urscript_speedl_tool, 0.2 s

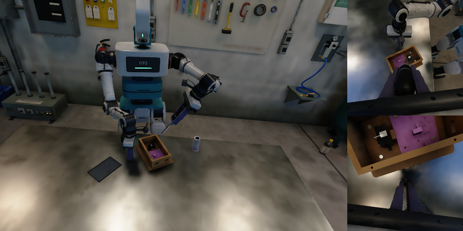R -169 837 787, 0 100 0, 4 0 -100, 9. L 59 574 819, -50 87 1, -15 -10 98, 34. Base. Camera 855, 5 56 83, 100 -9 0

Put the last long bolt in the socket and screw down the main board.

speedl(in_tool([0.000, 0.002, 0.014, 0.00, 0.00, 0.00]), a=5) # right
rq_move(236) # right
speedl(in_tool([0.000, 0.000, 0.000, 0.00, 0.00, 0.00]), a=5) # left
rq_move(207) # left
set_base([0.000, 0.000, 0.00])
